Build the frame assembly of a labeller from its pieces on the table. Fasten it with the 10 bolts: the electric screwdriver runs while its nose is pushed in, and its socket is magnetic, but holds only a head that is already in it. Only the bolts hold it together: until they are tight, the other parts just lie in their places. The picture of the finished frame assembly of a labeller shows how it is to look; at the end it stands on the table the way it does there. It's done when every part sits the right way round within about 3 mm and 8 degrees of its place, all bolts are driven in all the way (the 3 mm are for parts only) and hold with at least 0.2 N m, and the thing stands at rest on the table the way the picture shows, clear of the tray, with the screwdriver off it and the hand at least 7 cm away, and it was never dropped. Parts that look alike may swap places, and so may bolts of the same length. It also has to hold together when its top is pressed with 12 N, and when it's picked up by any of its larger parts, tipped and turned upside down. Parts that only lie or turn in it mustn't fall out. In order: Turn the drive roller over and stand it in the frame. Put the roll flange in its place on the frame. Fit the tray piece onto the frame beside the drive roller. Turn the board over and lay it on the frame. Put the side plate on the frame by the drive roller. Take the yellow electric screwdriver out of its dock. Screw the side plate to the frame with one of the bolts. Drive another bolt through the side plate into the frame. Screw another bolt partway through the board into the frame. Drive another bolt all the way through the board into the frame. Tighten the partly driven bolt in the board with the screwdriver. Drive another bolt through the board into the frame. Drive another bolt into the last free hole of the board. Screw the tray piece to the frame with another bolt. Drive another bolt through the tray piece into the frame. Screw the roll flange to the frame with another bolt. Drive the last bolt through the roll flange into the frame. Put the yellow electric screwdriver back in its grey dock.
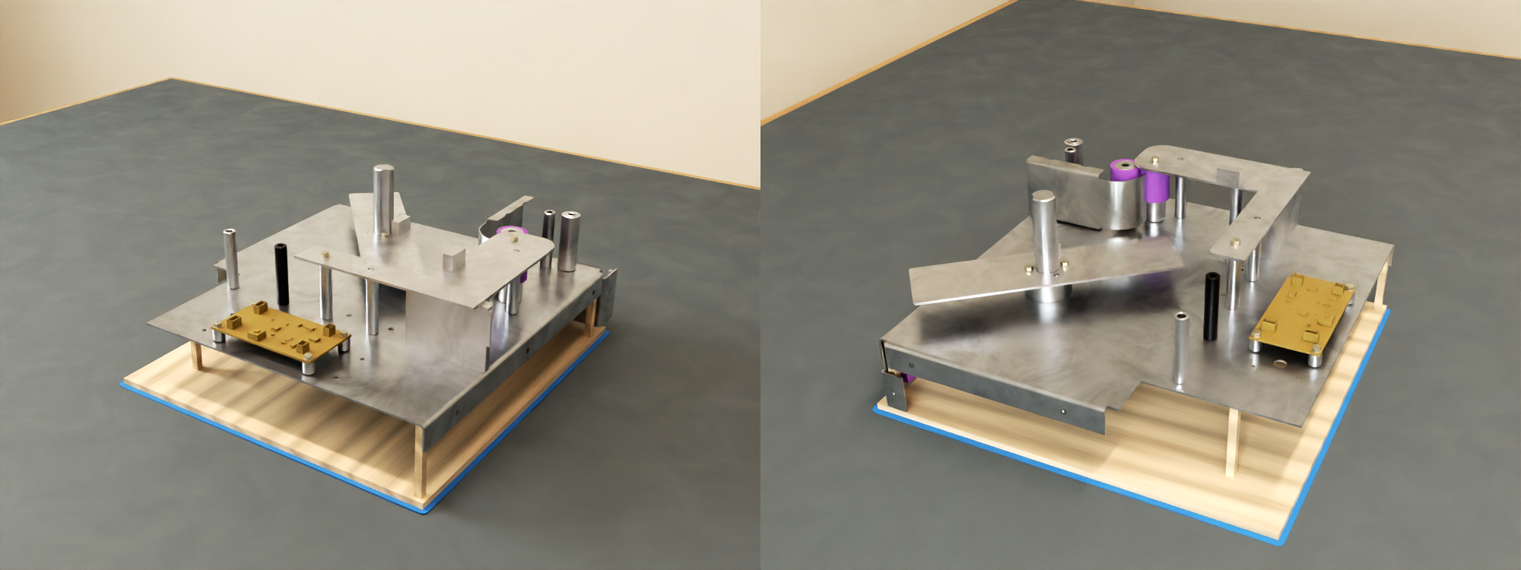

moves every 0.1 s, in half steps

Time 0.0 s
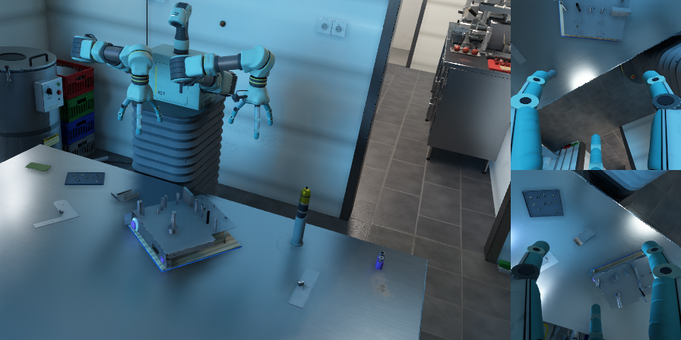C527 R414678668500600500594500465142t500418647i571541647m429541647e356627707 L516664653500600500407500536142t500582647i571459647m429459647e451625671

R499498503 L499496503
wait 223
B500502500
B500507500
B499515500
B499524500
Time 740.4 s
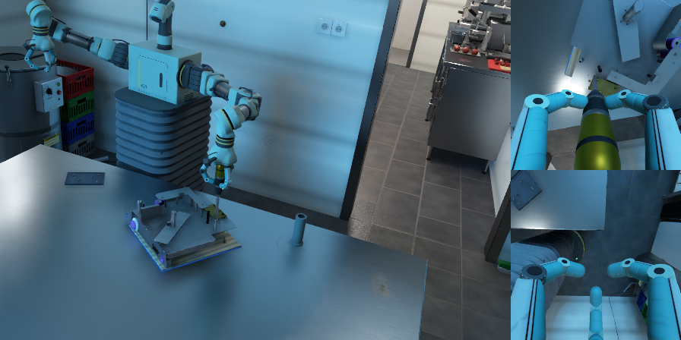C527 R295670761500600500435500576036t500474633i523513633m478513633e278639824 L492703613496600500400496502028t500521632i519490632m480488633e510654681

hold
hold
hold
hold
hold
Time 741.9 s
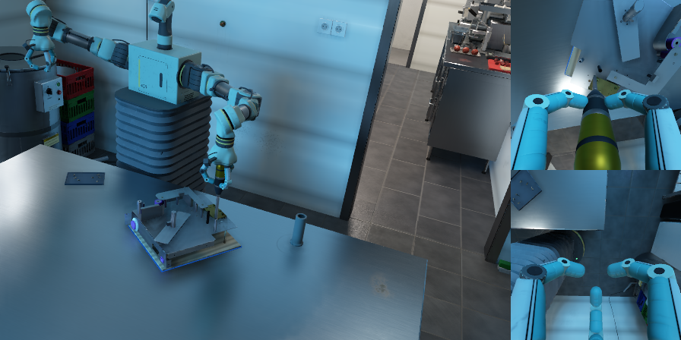C527 R295670761500600500435500576036t500474633i523513633m478513633e278639824 L492703613496600500400496502028t500521632i519490632m480488633e510654681

hold
hold
Lt501486491
Lt501486491i475512479
Lt501486491
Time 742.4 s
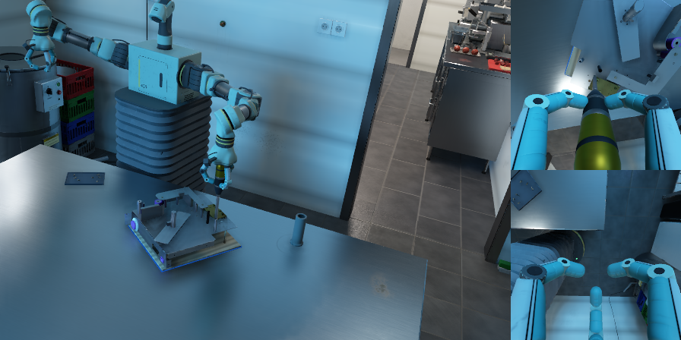C527 R295670761500600500435500576036t500474633i523513633m478513633e278639824 L492703613496600500400496502028t500521632i519490632m480488633e510654681

Lt501486491
Lt501486491
Lt501486491
Lt501486491
Lt501486491
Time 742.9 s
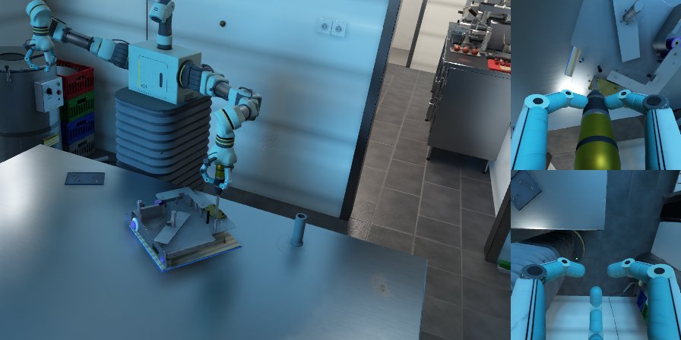C527 R295670761500600500435500576036t500474633i523513633m478513633e278639824 L492703613496600500400496502028t500521632i519490632m480488633e510654681

Lt501486491
Lt501486491
Lt501486491
Lt501486491
Lt501486491
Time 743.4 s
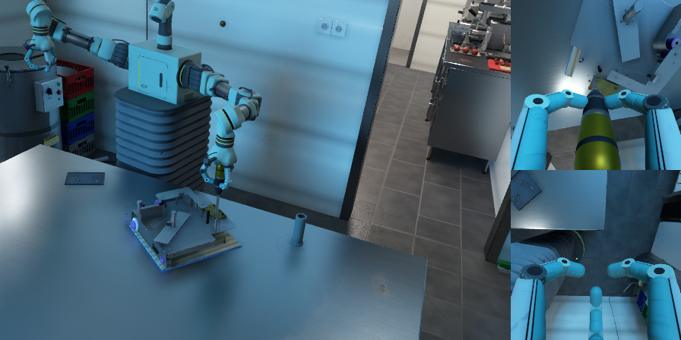C527 R295670761500600500435500576036t500474633i523513633m478513633e278639824 L492703613496600500400496502028t500521632i519490632m480488633e510654681

Lt501486491
Lt501486491
Lt501486491
Lt501486491
Lt501486491
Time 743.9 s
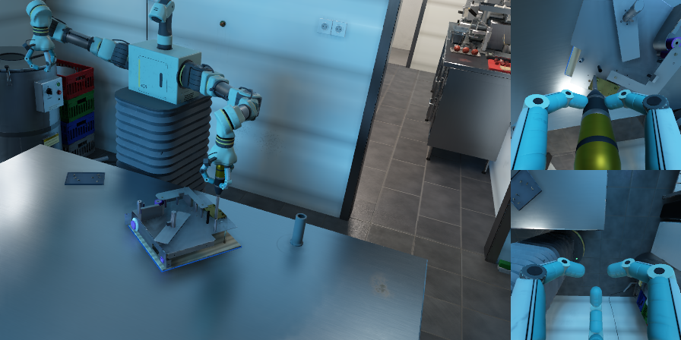C527 R295670761500600500435500576036t500474633i523513633m478513633e278639824 L492703613496600500400496502028t500521632i519490632m480488633e510654681

Lt501486491
Lt501486491
Lt501486491
Lt501486491
Lt501486491
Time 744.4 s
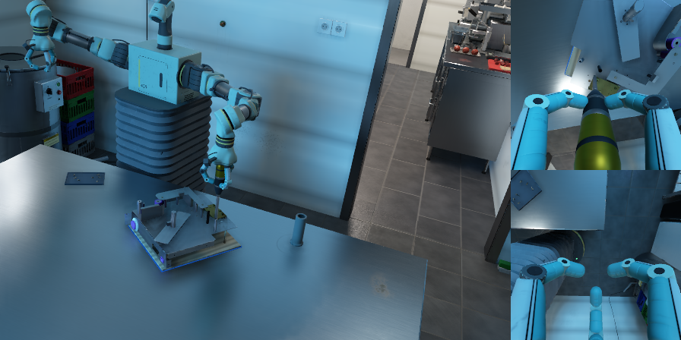C527 R295670761500600500435500576036t500474633i523513633m478513633e278639824 L492703613496600500400496502028t500521632i519490632m480488633e510654681

Lt501486491
Lt501486491
Lt501486491
Lt501486491
Lt501486491
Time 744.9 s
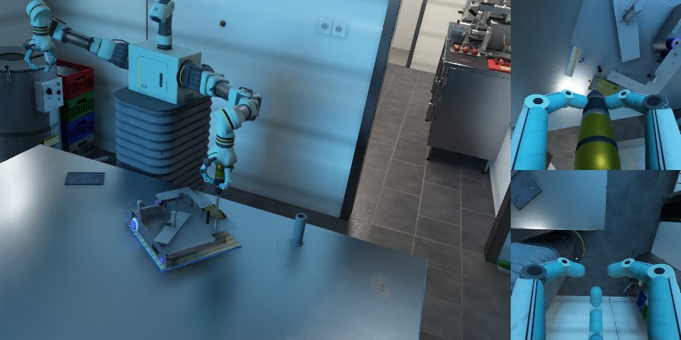C527 R295670761500600500435500576036t500474633i523513633m478513633e278639824 L492703613496600500400496502028t500521632i519490632m480488633e510654681

Lt501486491
Lt501486491
Lt501486491
L500490504t501486491
L500484504t501486491
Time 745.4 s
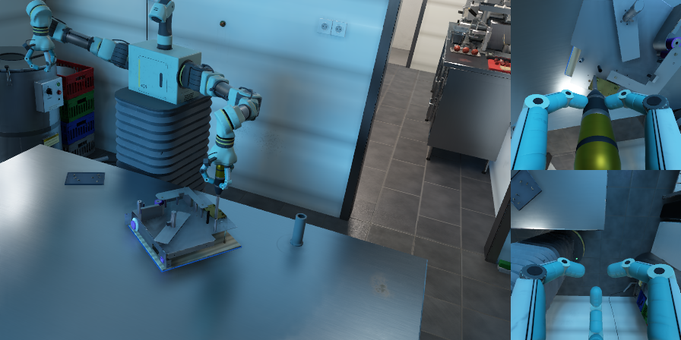C527 R295670761500600500435500576036t500474633i523513633m478513633e278639824 L492703613496600500400496502028t500521632i519490632m480488633e510654681

L500468504t501486491
L498448505t501486491
L493428508t501486491
L481418515t501486491
L456422528t501486491
